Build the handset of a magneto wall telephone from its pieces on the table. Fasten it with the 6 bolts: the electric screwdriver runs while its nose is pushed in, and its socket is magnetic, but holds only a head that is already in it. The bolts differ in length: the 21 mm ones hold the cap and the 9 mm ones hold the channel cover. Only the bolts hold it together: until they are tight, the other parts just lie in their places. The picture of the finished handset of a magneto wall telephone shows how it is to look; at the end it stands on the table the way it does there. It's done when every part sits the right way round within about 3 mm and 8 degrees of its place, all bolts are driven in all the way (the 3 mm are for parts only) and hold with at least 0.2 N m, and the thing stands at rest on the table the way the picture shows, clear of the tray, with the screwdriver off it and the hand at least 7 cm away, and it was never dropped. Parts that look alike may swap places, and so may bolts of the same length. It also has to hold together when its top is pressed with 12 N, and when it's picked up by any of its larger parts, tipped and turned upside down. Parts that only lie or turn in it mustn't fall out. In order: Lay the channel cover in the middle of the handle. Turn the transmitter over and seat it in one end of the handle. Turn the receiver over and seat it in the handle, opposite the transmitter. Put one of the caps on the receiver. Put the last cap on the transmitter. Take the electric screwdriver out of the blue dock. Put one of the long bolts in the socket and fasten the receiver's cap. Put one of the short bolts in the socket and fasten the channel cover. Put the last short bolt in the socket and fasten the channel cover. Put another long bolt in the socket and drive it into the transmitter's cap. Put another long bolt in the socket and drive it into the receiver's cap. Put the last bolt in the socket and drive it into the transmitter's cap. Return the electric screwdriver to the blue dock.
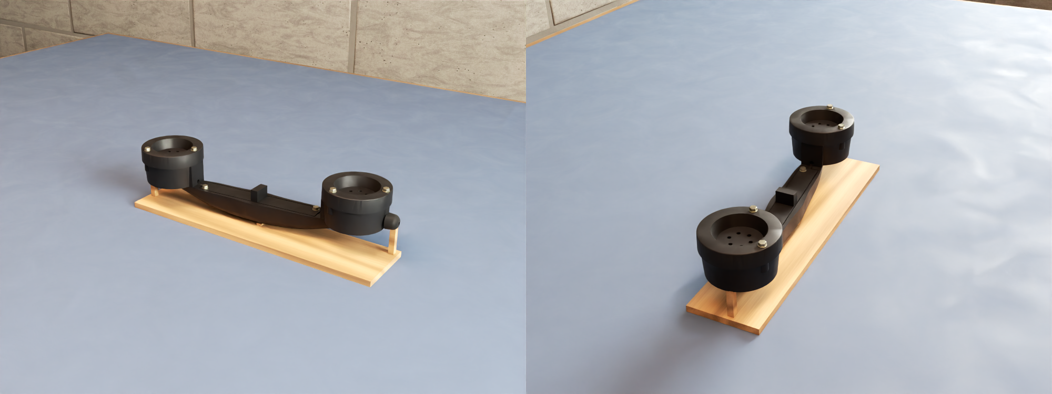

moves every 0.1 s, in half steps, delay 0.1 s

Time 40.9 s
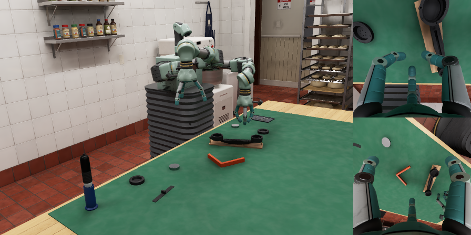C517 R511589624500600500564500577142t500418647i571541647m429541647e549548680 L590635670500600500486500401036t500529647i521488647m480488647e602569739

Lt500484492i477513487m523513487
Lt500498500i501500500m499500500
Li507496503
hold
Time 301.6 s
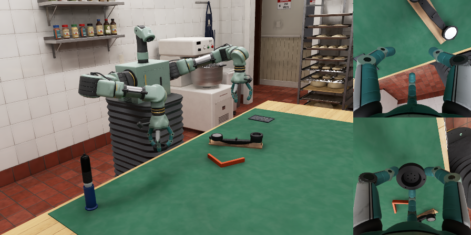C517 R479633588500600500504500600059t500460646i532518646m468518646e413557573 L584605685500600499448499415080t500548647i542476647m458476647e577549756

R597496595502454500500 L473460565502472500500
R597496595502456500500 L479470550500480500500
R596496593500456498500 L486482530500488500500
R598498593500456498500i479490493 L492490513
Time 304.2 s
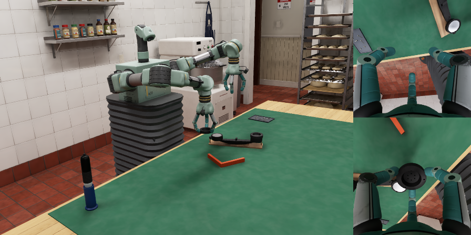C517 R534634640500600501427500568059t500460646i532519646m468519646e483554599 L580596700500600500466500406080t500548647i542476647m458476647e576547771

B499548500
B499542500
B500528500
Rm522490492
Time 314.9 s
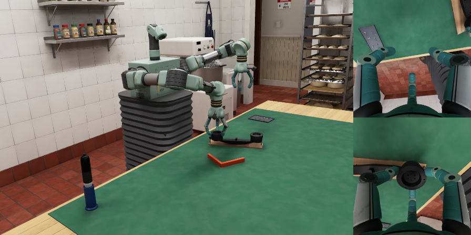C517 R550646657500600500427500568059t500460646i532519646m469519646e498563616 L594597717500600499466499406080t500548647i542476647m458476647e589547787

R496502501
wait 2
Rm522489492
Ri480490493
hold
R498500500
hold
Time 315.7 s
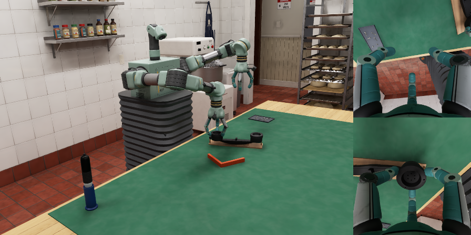C517 R549647657500600500427500568059t500460646i531519646m468519646e498563616 L594597717500600499466499406080t500548647i542476647m458476647e589547787

hold
hold
hold
Ri480489493
hold
hold
hold
hold
Ri479490493
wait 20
Rt500508499i488494497m512494497
Rt500501500i499499500m501499500
Rt500499500i501501500m499501500
Rt500498500i502501500m498501500
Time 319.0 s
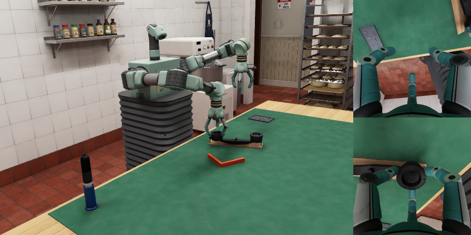C517 R550647657500600500427500568061t500459647i533519646m468519646e498563616 L594597717500600499466499406080t500548647i542476647m458476647e589547787

Rt500497500i503502500m497502500
Rt500493500i507504500m493504500
Rt500493500i507504500m492504500
Rt500496500
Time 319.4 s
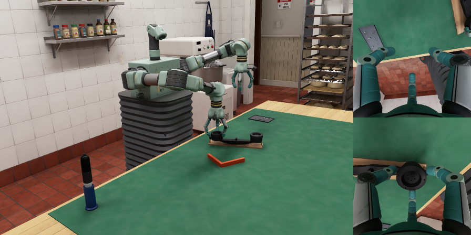C517 R550647657500600500427500568072t500454647i537522646m463522646e498563616 L594597717500600499466499406080t500548647i542476647m458476647e589547787

hold
hold
R496488501
R496468501
R496448501
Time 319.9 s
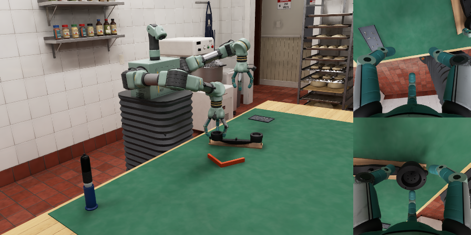C517 R549647657500600500427500568080t500452647i541524646m459524646e498563616 L594597717500600499466499406080t500548647i542476647m458476647e589547787

R498434502
R498438502
hold
R496480501
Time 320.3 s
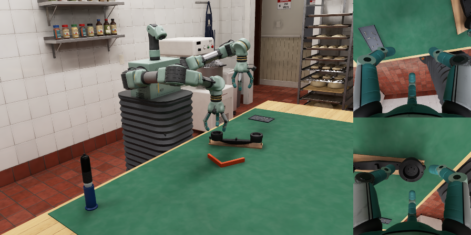C517 R550638658500600500427500568080t500452647i541524646m458524646e497557616 L594597717500600499466499406080t500548647i542476647m458476647e589547787

hold
hold
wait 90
Lt500503501i502499501m497499501
Lt500512502i510494502m489494502
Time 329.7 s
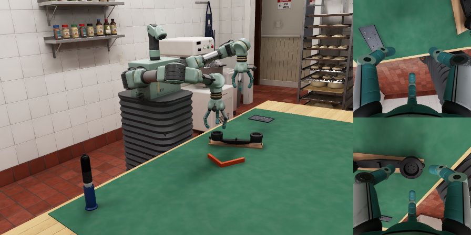C517 R549635658500600500427500568080t500452647i541524646m458524646e497556616 L594597717500600499466499406081t500548647i542476647m458476647e589547787

Lt500524502i521488502m479488502
Lt500530499i525486499m475485499
Lt500519499i520489498m481488498
Lt500512498
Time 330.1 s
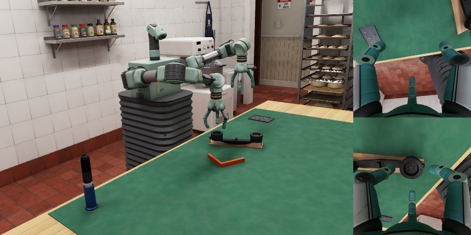C517 R549635658500600500427500568080t500452647i541524646m458524646e497556616 L594597717500600499466499406133t500576648i564463648m436463648e589547787

Lt500505499m496498499
Lt500503499
Lt500500499
Lt500499500
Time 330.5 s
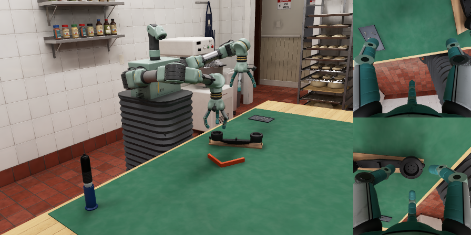C517 R549635658500600500427500568080t500452647i541524646m458524646e497556616 L594597717500600499466499406142t500583647i571459647m429459647e589547787

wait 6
R498496498 Lt500499500i499500500m501500500
R495478497 Lm500500499
R489456492 Lm500500499
R467440470 Lm499500500
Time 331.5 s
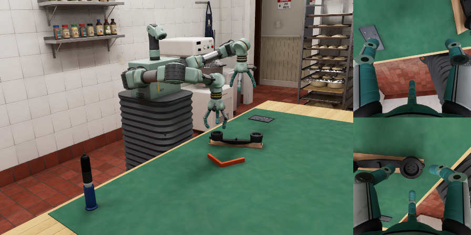C517 R549635658500600500427500568080t500452647i541524646m458524646e497555616 L594597717500600499466499406142t500581647i571459647m430459647e589547787

R442440448 L493496497m501501500
R422442422 L479496483500504500500i499500500
R412444408 L462496463500506500500t500498500i498501500m503501500
R407442398 L443496444500512500500t500496501i495503502m505503502
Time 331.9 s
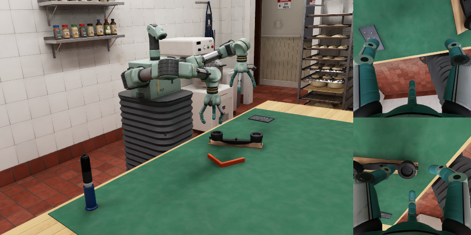C517 R542626651500600500427500568080t500452647i541524646m458524646e487549610 L594597717500600499465499406142t500581647i570459647m431460647e589546786

R406440394 L429494429500514500500t500490503i488507504m512507504
R406440392 L418494419500516500500t500485504i481511505m519511505
R405442390 L411492414500516500500t500486503i482511504m518510504
R405444390 L410494412500518500500t500489501i485509502m515509502
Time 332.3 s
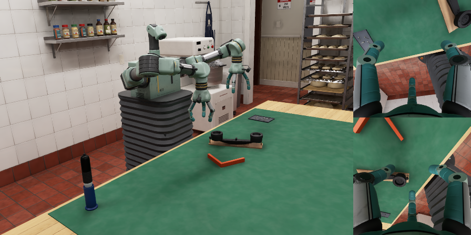C517 R527616633500600501427500568080t500452647i541524646m458524646e466543600 L584596706500600500458500409123t500571650i559466650m441466650e591545775

R405444390 L412494412500518500500i492505500m508505500
R406444394e381480491 L414496409500518500500t500494499i493504499m507504499
R405446401 L412496410500518500500t500495498i495503497m505503497
R410450412 L408498408500518500500t500512496i517490495m482490495
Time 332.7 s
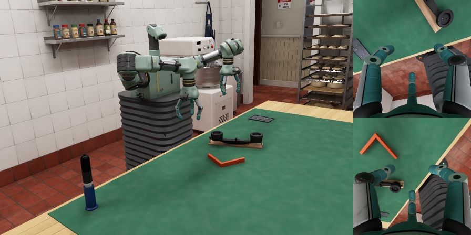C517 R511607615500600501427500568080t500452647i541524646m458524646e444539596 L569596691500600500449500414092t500560651i544474652m456475651e590542757

R418454423 L406496408498518500500t500512497i518490496m482489496
R434460435 L410498408498518500500
R448466445 L414500409498516500500t500501499i505497498m495497498
R467476466 L424498418500516500500
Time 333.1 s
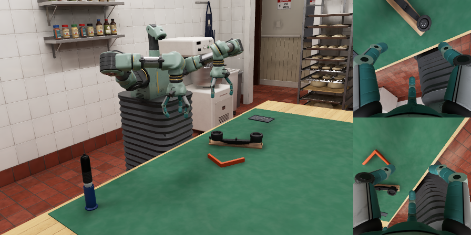C517 R497599600501600501427500568080t500452647i541524646m458524646e427538597 L554596675500600500441500420119t500569647i558467648m442467647e585540737

R484486484 L433496427500514500500t500498500i499500500m501501500
L442494438498512500500t500499500i499500500
L450496449498510500500
L465498467
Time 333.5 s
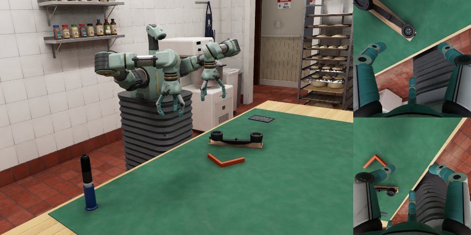C517 R493597596500600501427500568080t500452647i541524646m458524646e423538597 L542596661500600501434501425119t500567647i558466647m442466647e578539721

L482498484
hold
hold
hold
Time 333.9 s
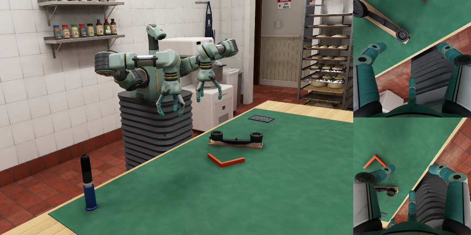C517 R493597596500600501427500568080t500452647i541524646m458524646e423538597 L537596657500600500432501427118t500567647i558466647m442467647e574539716

hold
hold
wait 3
B500499500
B500496500
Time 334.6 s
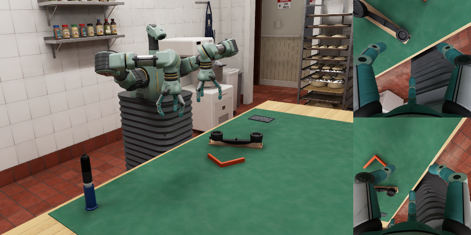C517 R493597596500600501427500568080t500452647i541524646m458524646e423538597 L537596657500600500432500427118t500567647i558466647m442467647e574539716

B500491500
B500486500
B500480500
B500475499
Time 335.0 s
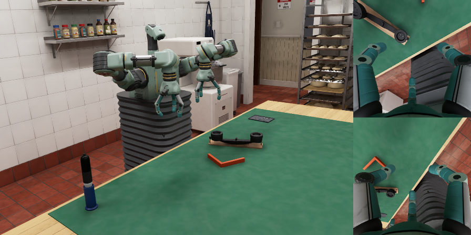C517 R491597593500600501427500568080t500452647i541524646m458524646e421538595 L535596654500600500432500427118t500567647i558466647m442467647e572539714

B500469499
B500464499
B500459500
B500455500
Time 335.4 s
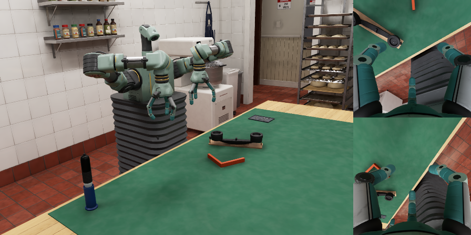C517 R482597583500600501427500568080t500452647i541524646m458524646e413538586 L527596644500600500432500427118t500567647i558466647m442467647e565539704

B500451500
B500447499
B500443499
B500440499
